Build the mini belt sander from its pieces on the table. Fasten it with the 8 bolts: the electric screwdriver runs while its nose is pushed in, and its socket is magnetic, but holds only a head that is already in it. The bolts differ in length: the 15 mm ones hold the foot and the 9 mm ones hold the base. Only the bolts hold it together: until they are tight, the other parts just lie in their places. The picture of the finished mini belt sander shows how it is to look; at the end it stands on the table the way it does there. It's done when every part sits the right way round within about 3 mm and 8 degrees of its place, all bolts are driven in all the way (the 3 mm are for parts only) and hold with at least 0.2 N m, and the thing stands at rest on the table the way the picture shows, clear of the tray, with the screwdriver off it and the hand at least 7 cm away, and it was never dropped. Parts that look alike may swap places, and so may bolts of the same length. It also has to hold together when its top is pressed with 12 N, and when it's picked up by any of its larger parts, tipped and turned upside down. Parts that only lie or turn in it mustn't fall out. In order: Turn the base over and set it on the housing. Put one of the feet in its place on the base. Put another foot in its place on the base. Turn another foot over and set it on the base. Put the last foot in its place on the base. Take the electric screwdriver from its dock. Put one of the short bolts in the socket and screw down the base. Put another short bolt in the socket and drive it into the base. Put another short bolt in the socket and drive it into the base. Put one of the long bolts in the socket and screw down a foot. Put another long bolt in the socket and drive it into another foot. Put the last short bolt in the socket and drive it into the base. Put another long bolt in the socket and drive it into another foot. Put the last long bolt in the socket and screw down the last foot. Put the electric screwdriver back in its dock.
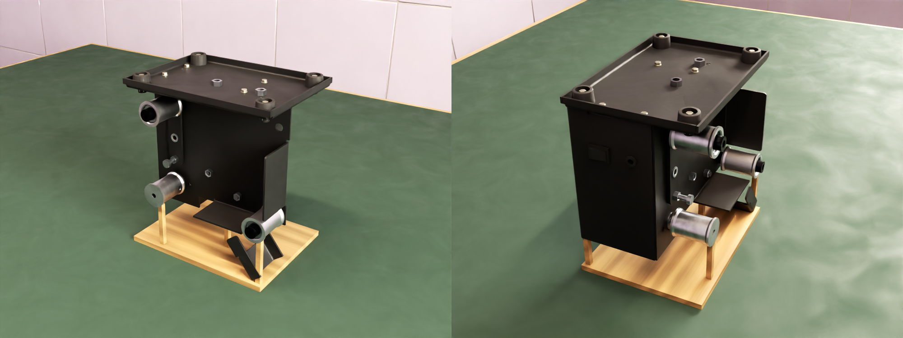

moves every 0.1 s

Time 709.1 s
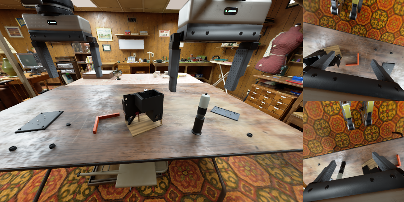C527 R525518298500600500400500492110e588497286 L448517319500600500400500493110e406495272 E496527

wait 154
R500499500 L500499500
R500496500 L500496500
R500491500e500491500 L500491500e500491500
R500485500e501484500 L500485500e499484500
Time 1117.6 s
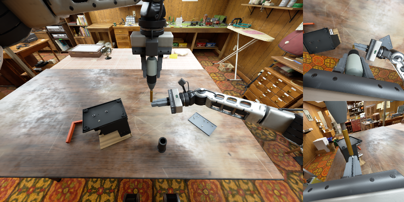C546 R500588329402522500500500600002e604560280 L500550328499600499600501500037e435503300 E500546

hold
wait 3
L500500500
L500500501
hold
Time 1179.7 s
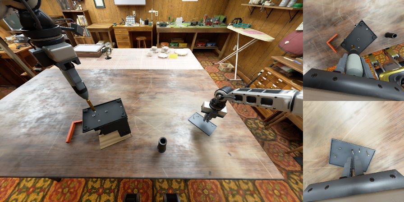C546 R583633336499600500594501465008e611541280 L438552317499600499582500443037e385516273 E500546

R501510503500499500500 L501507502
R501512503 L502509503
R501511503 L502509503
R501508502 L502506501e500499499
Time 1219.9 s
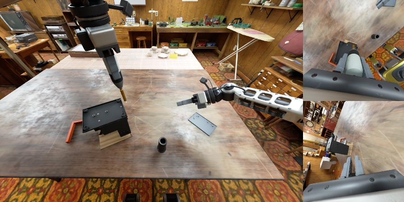C546 R533596337413548512544565562011e616548271 L471542319503599510552507415037e404507289 E500546

R532515510468525487500 L453496475501464494500
R530515510470527488500 L454497474499465495500
R529516510472529488500 L454499473497465496500e463506459
R527516509473531488500 L455501471495464498500
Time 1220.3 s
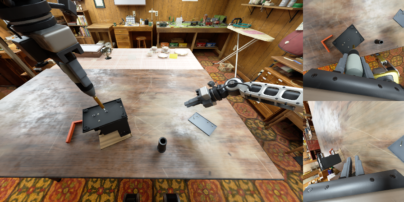C546 R546603341430570516571570507011e617540272 L451542308505599511588501453037e386510273 E500546

R526516508474532489500 L457503470493464500500
R525516508476533489500e494482512 L465510475492467502500
R525516507477534488500 L476516481492472502500e488510481
R525516508479535488500e489485515 L487516490494481502500
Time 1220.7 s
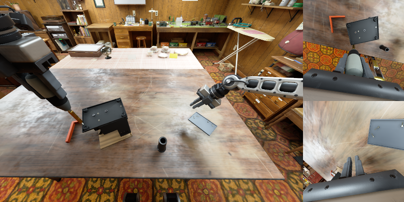C546 R559610345455588516568545442011e615533277 L435547296500600501600500504037e378516260 E500546

R523517507481536488500 L495512496497491501500
R522521506482537487500 L500507499
R520519507484537487500 L501501500500499500500
R519522504486538487500e480504519
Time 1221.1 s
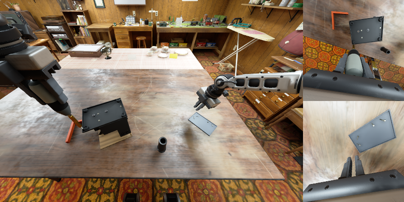C546 R568618348480598510530516406011e607528285 L435549296500600500600500510037e377516259 E500546

R517524503487537487500 Le500497499
R513525502490533488500e480515516
R507523502493526490500 Le499495499
R504522498495515494500e488518507
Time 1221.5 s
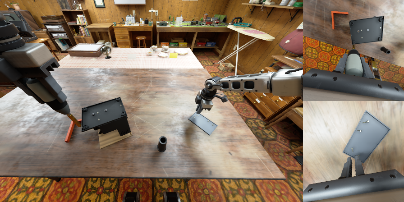C546 R573629349499600501488501401011e598534292 L435549296500600500600500509037e377516259 E500546

R500513501
R501511498
R500502501
hold
hold
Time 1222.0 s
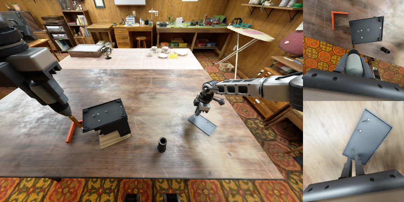C546 R573633349500600500486500401011e597538293 L435550296500600500600500509037e377516259 E500546

hold
hold
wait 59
R500500500500500501500 L500500501
R500501500501500504500 L499502503
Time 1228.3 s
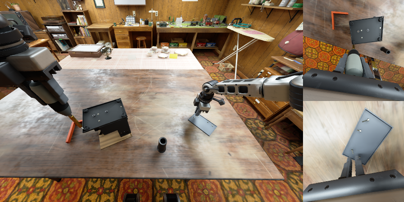C546 R573633349499600500487500401011e597538293 L435550296500600500600500509037e377516259 E500546

R501503500501500508500 L499505505
R501506499502500515500 L500507506
R502507500503500520500 L500507506
R503507500503500521500 L500504503
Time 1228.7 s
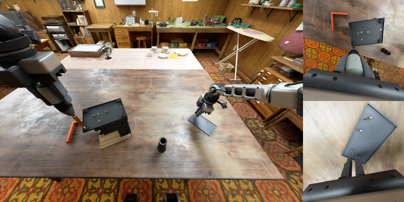C546 R573635348479598503487500401011e602543288 L434553298500600500600500509037e377517260 E500546

R503505500503499519500 L500502501
R502504499502499513500 L500501501
R501504500501500507500 L500501501
R500504500 L499500499
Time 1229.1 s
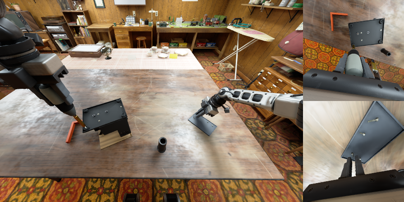C546 R574637349460591505487500401011e605549284 L434554299500600500600500509037e377517260 E500546

R500505499
R499504500
R499504500 L502499500
L501499501
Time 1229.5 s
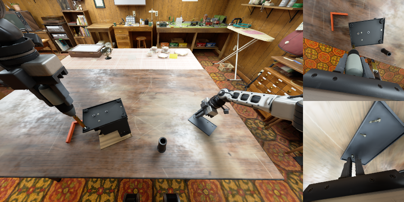C546 R574639348459591505487500401011e604550284 L434555299500600500600500509037e377517259 E500546

R501501500500500500489 L499499500
L499499499
L501500499
L501500500
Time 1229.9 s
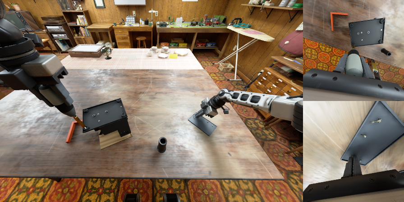C546 R574639348459591505487500401002e604550285 L434555299500600500600500509037e377517259 E500546

L500499501
hold
L500499500
hold
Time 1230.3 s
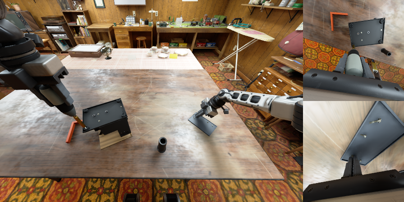C546 R574639348459591505487500401002e604550285 L434555299500600500600500509037e377517260 E500546

L501500500
hold
L500500500
hold
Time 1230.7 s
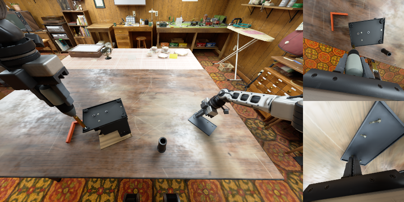C546 R574639348459591505487500401002e604550285 L434555299500600500600500509037e377517260 E500546

L500500499
L501501500
L500502500
hold
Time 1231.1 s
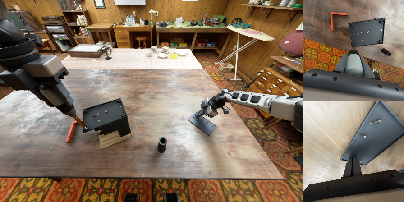C546 R574639348459591505487500401002e604550285 L434555299500600500600500509037e377518260 E500546

hold
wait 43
R500499500
R500494500 L500500500
R499487500501499500500 L500498500
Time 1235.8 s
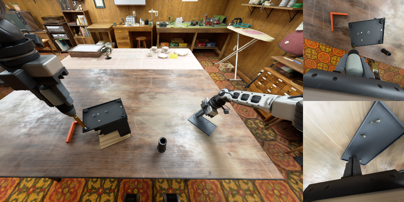C546 R574638348459591505487500401002e604550284 L434555299500600500600500509037e377518259 E500546

R498477500504495501500 L500498500
R496468499507488502500 L501497500
R489463496513477504500
R481462493520468505500 L500499501
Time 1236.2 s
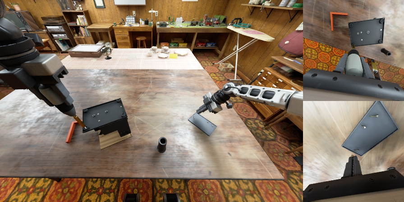C546 R572625348456589508506512401002e610544280 L434554299500600500600500509037e377517260 E500546

R476465491524463505500 L499500500
R472469490525462505500
R470474490526462505500 L501499499
R470477490528463504500 L501499500
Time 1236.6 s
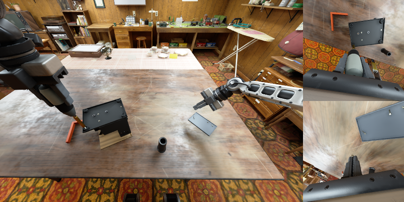C546 R560611343444582512553547430002e616541274 L434555299500600500600500509037e377517260 E500546

R469480489529463503500
R469482489529463503500 L499499500
R467484490530464503500e500502499
R467484490531465503500 L501500500
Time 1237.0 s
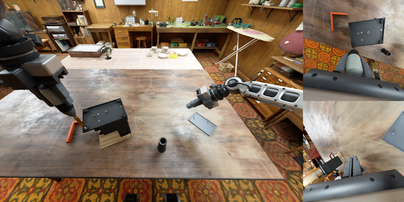C546 R547603339433573513573568493002e617543271 L434555299500600500600500509037e377518259 E500546

R467485490531466503500 L501500500
R467486490532466503500
R465486491533467504500
R464487490533468504500 L499500499
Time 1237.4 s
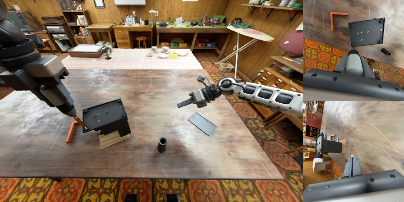C546 R532597335424564510557558559002e616546272 L434555299500600500600500509037e377518260 E500546

R462487490534468504500 L500500499
R460487490534469505500 L501500500
R459488491532472505500 L500500501
R461489493528476505500 L499500500
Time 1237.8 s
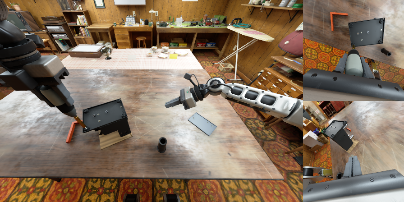C546 R515592330417556503518520596002e610552277 L434555299500600500600500509037e377518260 E500546

R466490495520483504500
R472493498512490502500 L500501499
R479496500505496501500e489500512
R485497500 L500502500
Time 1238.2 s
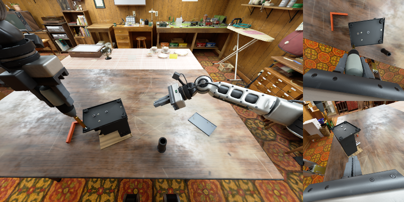C546 R502588329415552500500500600002e604555283 L434555299500600500600500509037e377518259 E500546

R492498500
R497500500500500500500
hold
R500500500
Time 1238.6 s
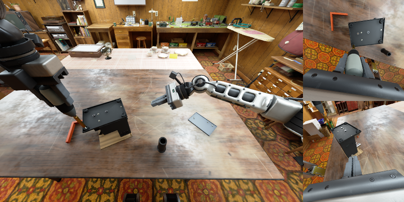C546 R500588329414552500500500600002e603554284 L434555299500600500600500509037e377518259 E500546

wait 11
L500500500
L500499500
L500498500
L499497500
L500497501
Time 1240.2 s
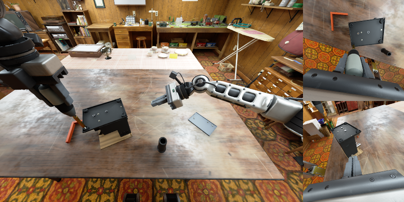C546 R500588329414552500500500600002e603554284 L434554299500600500600500509037e377518259 E500546

L500499501
L500500500
L500500499
hold
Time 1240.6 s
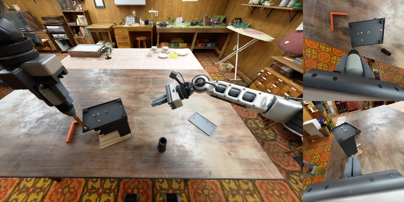C546 R500588329414552500500500600002e603554284 L434554299500600500600500509037e377518259 E500546

L501499500
hold
L499499500
hold
L501500499
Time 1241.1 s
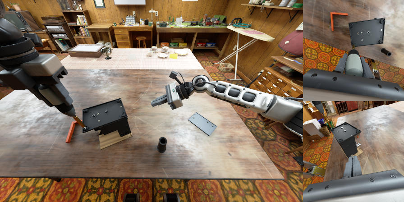C546 R500588329414552500500500600002e603554284 L434555299500600500600500509037e377518259 E500546

L501500500
L500499501
hold
L499500499
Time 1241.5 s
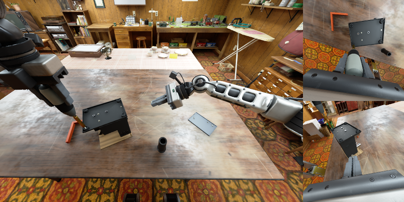C546 R500588329414552500500500600002e603554284 L434555299500600500600500509037e377518260 E500546

L500500499
L501500500
hold
L499500500
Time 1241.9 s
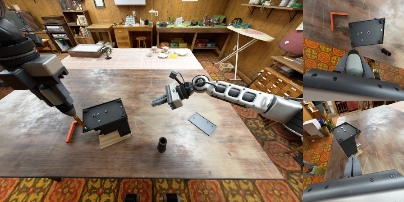C546 R500588329414552500500500600002e603554284 L434555299500600500600500509037e377518260 E500546

L499500499
L500501499
hold
L500502500
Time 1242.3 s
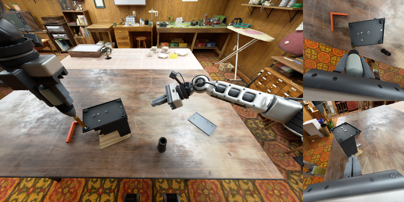C546 R500588329414552500500500600002e603554284 L434555299500600500600500509037e377518259 E500546

hold
L500502500
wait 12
L500501500
L500500500
L500498500
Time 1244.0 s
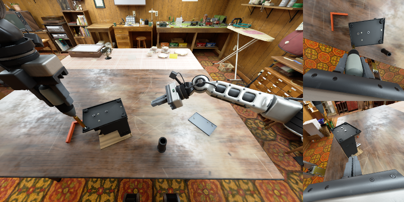C546 R500588329414552500500500600002e603554284 L434555299500600500600500509037e377518260 E500546

L501498500
L501497500
hold
L500499501
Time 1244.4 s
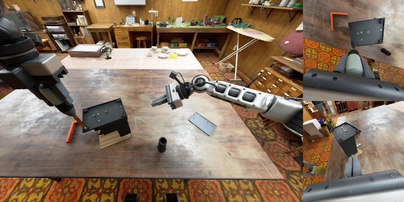C546 R500588329414552500500500600002e603554284 L434554299500600500600500509037e377518260 E500546

L499500500
hold
L501499499
L502499500
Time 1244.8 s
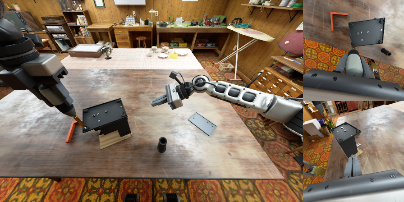C546 R500588329414552500500500600002e603554284 L434554299500600500600500509037e377518260 E500546

L500499501
hold
L499500499
L501500499
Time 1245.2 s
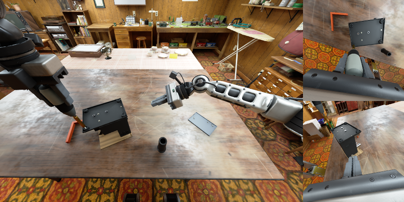C546 R500588329414552500500500600002e603554284 L434555299500600500600500509037e377518260 E500546

hold
L500500501
L499500500
hold
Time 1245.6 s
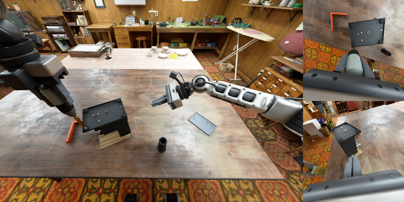C546 R500588329414552500500500600002e603554284 L434555299500600500600500509037e377518260 E500546

L501499499
hold
L500499500
L499499500
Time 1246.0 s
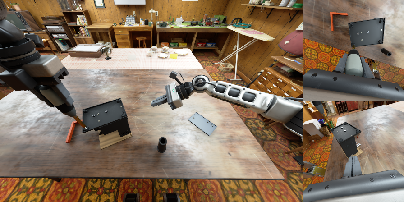C546 R500588329414552500500500600002e603554284 L434555299500600500600500509037e377518260 E500546

L500499499
L501500499
hold
L500500500
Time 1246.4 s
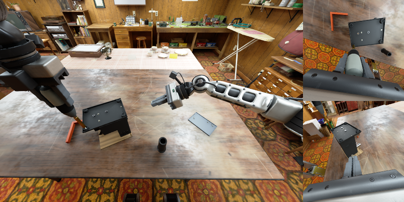C546 R500588329414552500500500600002e603554284 L434555299500600500600500509037e377518260 E500546

hold
hold
L500499500
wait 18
L500501500
L500502500
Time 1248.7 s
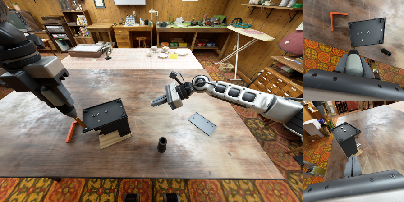C546 R500588329414552500500500600002e603554284 L434556299500600500600500509037e377518259 E500546

L500502500
L500501500
L500501500
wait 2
L500500501
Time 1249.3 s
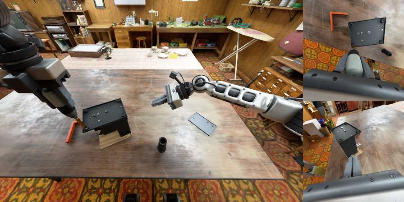C546 R500588329414552500500500600002e603554284 L434557299500600500600500509037e376519259 E500546

hold
L500500502
L499500501
L499500499
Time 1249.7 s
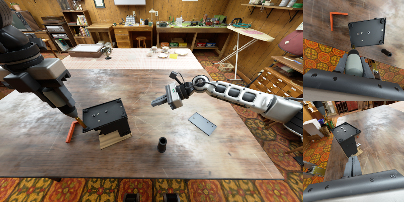C546 R500588329414552500500500600002e603554284 L434557299500600500600500509037e377519260 E500546

L499500498
L500500498
hold
L501500499
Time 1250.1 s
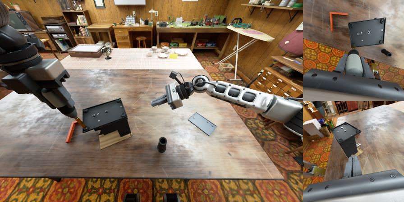C546 R500588329414552500500500600002e603554284 L434557299500600501600500509037e376519259 E500546

L502500500
hold
L500500501
L499500502
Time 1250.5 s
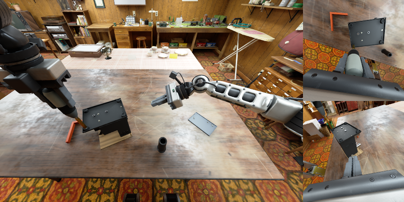C546 R500588329414552500500500600002e603554284 L434557299499600500600501509037e377519260 E500546

L499501500
hold
L500503499
L500505500
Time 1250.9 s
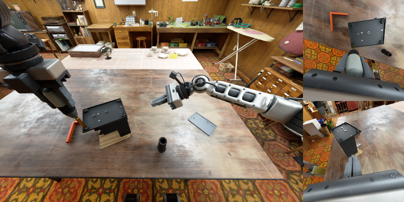C546 R500588329414552500500500600002e603554284 L434557299500600500600500509037e376519260 E500546

L500506500
L500507500
L500507500
L500508500
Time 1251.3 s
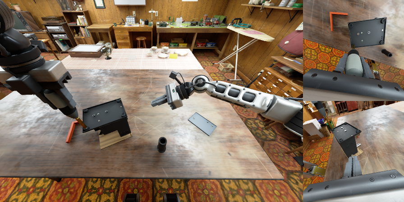C546 R500588329414552500500500600002e603554284 L434558299500600500600500509037e376519260 E500546

hold
hold
hold
hold
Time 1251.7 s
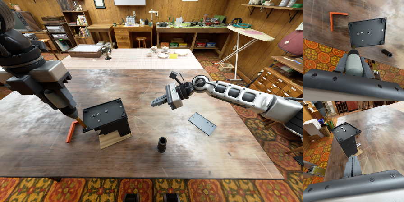C546 R500588329414552500500500600002e603554284 L434558299499600500600501509037e376519260 E500546

hold
hold
hold
hold
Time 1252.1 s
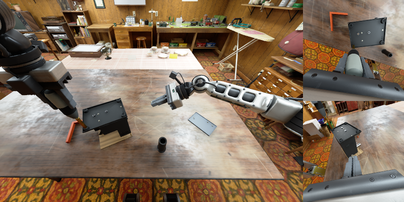C546 R500588329414552500500500600002e603554284 L434558299499600500600501509037e376519260 E500546

hold
L500508499
hold
hold
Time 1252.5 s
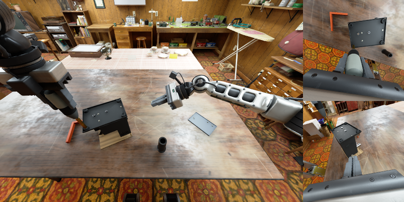C546 R500588329414552500500500600002e603554284 L434558299499600501600501509037e376519260 E500546

hold
hold
hold
hold
